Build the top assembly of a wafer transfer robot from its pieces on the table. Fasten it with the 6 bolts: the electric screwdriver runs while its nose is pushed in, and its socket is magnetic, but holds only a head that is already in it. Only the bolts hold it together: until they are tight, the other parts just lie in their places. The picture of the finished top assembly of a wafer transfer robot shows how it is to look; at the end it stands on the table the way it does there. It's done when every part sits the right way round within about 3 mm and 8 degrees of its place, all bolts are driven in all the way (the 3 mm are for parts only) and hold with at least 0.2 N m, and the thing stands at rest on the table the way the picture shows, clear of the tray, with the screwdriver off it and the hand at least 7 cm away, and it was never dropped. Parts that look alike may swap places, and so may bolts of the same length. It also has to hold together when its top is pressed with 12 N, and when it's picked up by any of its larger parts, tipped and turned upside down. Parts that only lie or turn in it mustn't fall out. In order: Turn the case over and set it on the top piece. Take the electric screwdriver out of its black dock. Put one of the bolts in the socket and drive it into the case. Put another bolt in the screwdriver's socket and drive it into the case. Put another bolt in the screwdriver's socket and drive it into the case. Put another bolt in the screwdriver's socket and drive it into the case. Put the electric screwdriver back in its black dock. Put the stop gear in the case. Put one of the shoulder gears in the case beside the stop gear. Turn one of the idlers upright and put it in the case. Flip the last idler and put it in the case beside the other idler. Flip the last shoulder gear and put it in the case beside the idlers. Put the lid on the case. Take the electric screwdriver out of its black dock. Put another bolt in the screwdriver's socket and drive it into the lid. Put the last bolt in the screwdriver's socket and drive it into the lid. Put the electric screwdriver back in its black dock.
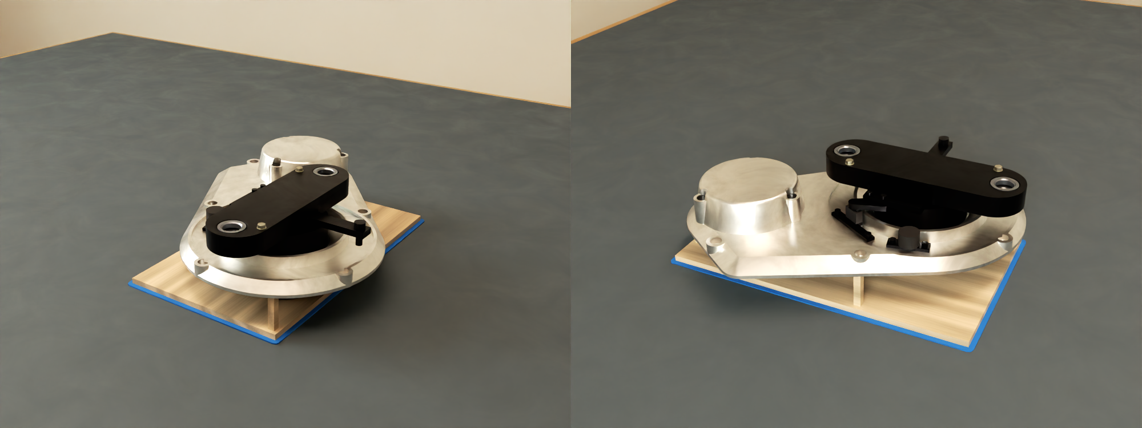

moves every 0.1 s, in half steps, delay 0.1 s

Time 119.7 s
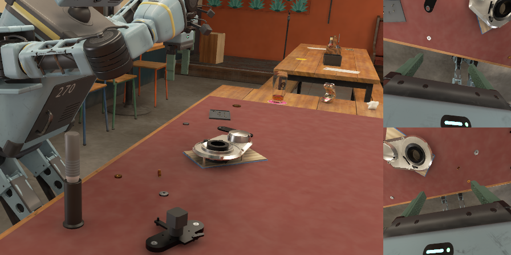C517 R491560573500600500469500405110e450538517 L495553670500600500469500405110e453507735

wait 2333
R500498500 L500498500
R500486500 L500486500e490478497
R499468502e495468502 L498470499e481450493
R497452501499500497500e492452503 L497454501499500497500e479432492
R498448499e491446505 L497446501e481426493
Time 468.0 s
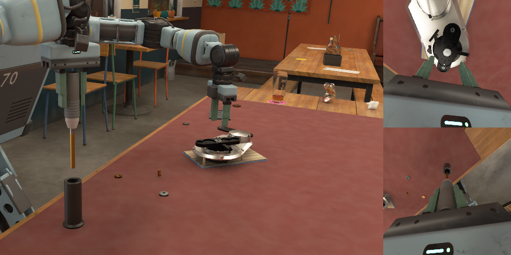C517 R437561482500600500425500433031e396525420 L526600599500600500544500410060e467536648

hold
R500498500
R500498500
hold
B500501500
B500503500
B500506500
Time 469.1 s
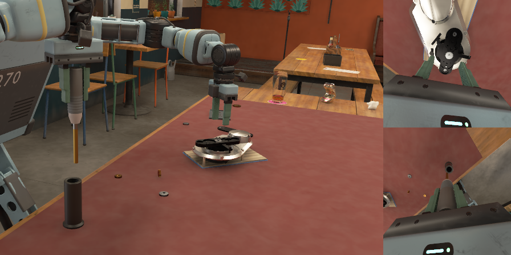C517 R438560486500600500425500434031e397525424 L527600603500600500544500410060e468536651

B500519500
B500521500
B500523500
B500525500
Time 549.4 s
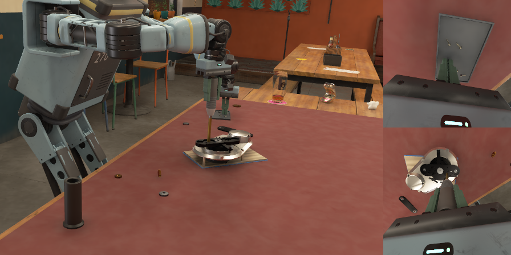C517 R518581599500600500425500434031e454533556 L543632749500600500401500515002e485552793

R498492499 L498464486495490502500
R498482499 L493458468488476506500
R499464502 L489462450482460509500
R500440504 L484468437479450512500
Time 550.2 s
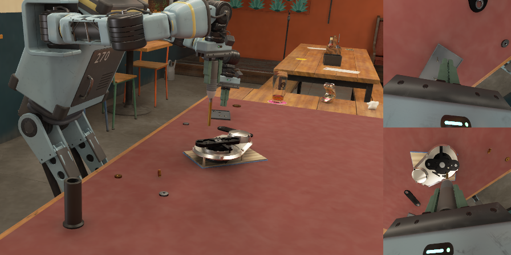C517 R517566604500600500425501434031e456527559 L539618731493597478407486467002e485550793

R490444580e521446544 L481472429480446528500e509500491
R490450584e521446548 L481470429481448531500
R490470575 L484472428483448532500
R491498560 L481476429483450536500
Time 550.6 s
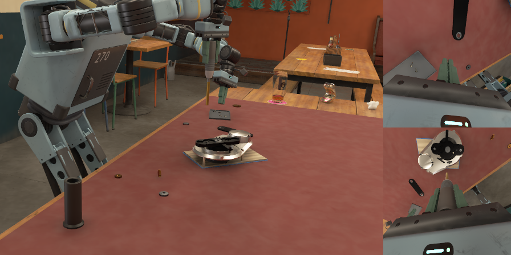C517 R515553624500600500425500434031e463516571 L534611713486589457437458434002e488552790

R497508539 L484474428483452536500
R498518517 L482478427485452540500e511508483
R499514502 L480478426486454542500
L482478427485456544500
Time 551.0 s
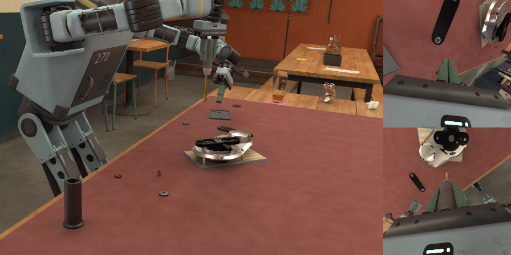C517 R514555631500600500425500434031e464516574 L531606699481580442474439425002e490554788

L482484427486460547500
R500498500 L483482425485460548500
L483484425487462549500
L482486427488464552500e514518471
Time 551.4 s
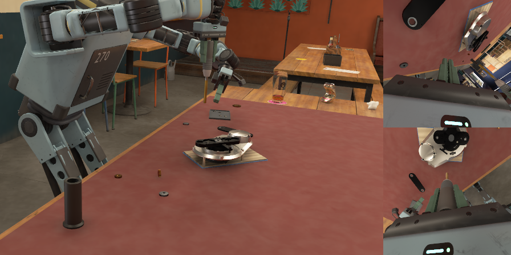C517 R514556631500600500425501434031e464516574 L527601681476563426527431433002e493560781

L482488427490468553500
L482490427489470555500
L482490427490472557500
L482490427490476557500
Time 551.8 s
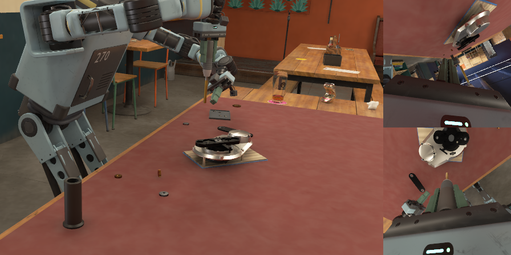C517 R514556631500600500425501434031e464516574 L523599666473548417563444447002e495563775

L484488428490478557500
L484488428492480558500
L483490430492484558500e509528453
L482492431494488555500
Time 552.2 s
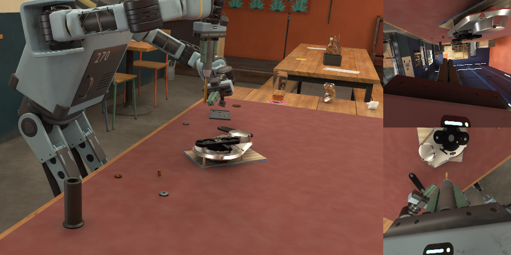C517 R514556631500600500425501434031e464516574 L520597650470529409590476463002e497571766

L485498439496492536500
L485502448497496514500
L487504463
L491504473
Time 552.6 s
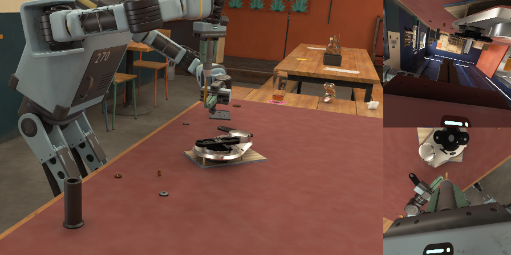C517 R514556631500600500425501434031e464517574 L516596636470517406595501469002e498576756

L496504485
L498502495
hold
hold
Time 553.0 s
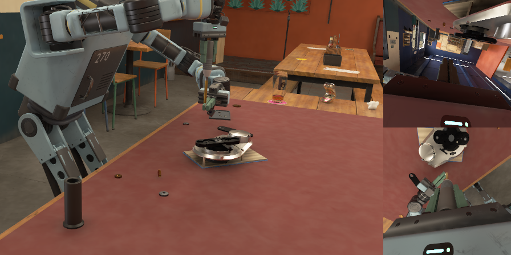C517 R514556631500600500425501434031e464517574 L515597632470517406595501469002e499577753

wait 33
L498498499
L496498494
L497496492
L495494491
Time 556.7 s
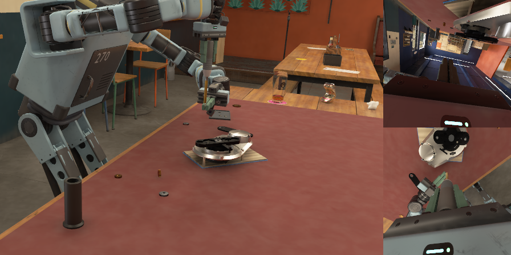C517 R514556631500600500425501434031e464517574 L515596632470517406595500469002e499577753

L496492494
L499490497
L500490500
L500488500
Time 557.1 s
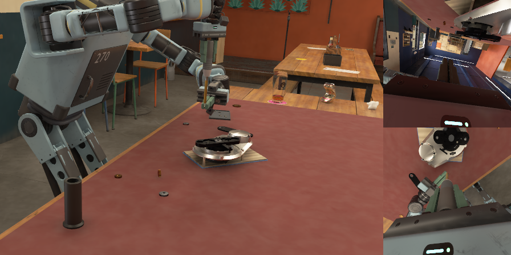C517 R514556631500600501425501434031e464517574 L514595631470517406595500469002e499576752

L498488499
L498486499
L500490500
L500490500
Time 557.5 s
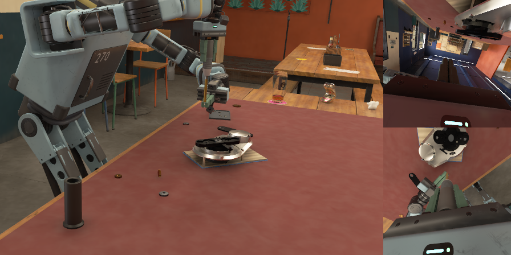C517 R514555631500600500425500434031e464516574 L514593631470518406595501469001e500575753

L500492500
hold
hold
hold
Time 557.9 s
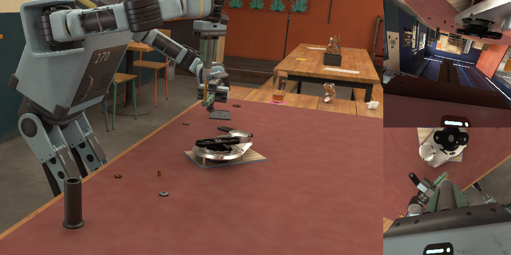C517 R514555631500600500425500434031e464516574 L514593631470518406595500469002e500574753

L498498499
L498506499
L500510500
hold
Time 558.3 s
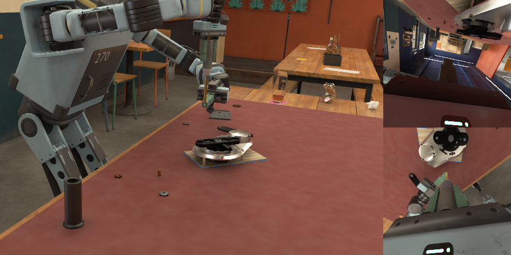C517 R514555631500600500425500434031e464516574 L514594631470517406595500469000e500575753

hold
hold
hold
L498500499
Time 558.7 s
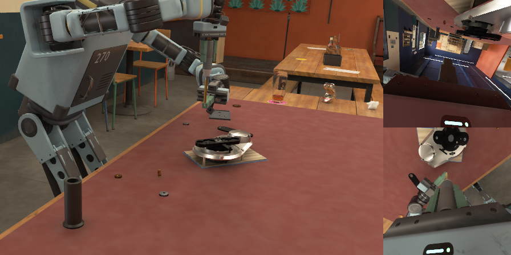C517 R514556631500600500425500434031e464516574 L514594631470517406595500469000e500576752

hold
hold
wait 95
L500500500500500500514
L500500500500500500509
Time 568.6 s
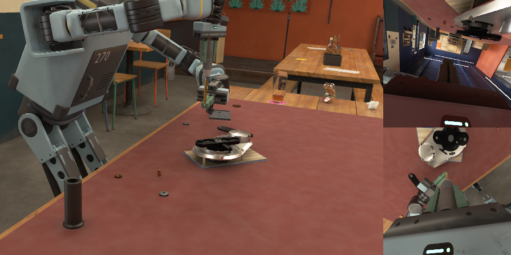C517 R514556631500600500425500434031e464516574 L514594631470517406595500469002e500576752

hold
hold
L502500505
L505498518
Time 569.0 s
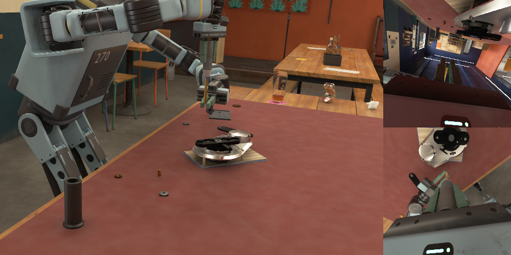C517 R514556631500600501425501434031e464517574 L514594631470517406595500469011e500576752

R501500494 L511496537502502496511
R505502476 L516498559506502487500
R509504453 L520502578511504477500e500458560
R512508430 L522508593518508467500
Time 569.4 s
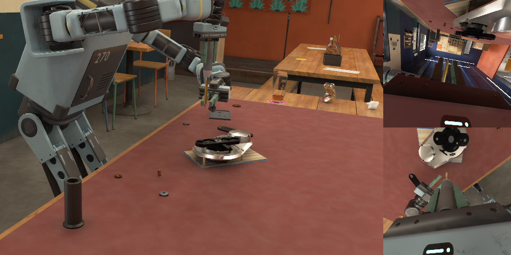C517 R515556629500600500425501434031e464517572 L516594639470520407595497469022e499574758

R513516413 L522512602524512460500
R514526407 L521514608525514457500
R514532411e473516460 L521514608525516459500
R514538416 L521514608525518459500
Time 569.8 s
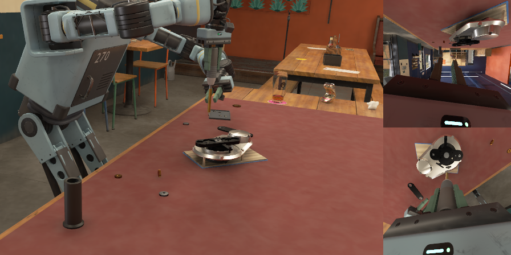C517 R518561609500600501425501434031e457521561 L521596663473546416587474458022e496559777

R514542425 L522516606525520461500
R511544445 L519520607527524462500
R506538470 L520520605527526462500e481462540
R501530489 L522524606528526465500
